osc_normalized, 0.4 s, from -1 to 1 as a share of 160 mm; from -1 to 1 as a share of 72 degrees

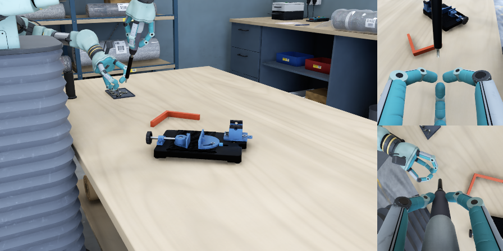R 463 61 274, -12 39 -91, 39 -83 -41, 22, tips 0 -19 146, 17 10 146, -16 9 146. L 429 159 115, 25 -77 -59, -74 -54 39, 12, tips 0 14 132, 12 -7 132, -13 -7 131. Base. Camera 49 -1140 438, 43 84 -34, 89 -46 -1

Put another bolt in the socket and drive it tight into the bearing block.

[0.271, -0.487, -0.037, -0.075, -0.014, -0.010, 0.90, 0.000, 0.006, 0.000, 0.000, 0.000, 0.000, 0.000, 0.000, 0.000, 0.019, 0.194, 0.035, -0.023, 0.216, 0.171, 0.96, 0.000, 0.009, 0.016, 0.018, -0.011, 0.023, -0.019, -0.011, 0.023, 0.000, 0.000, 0.000]
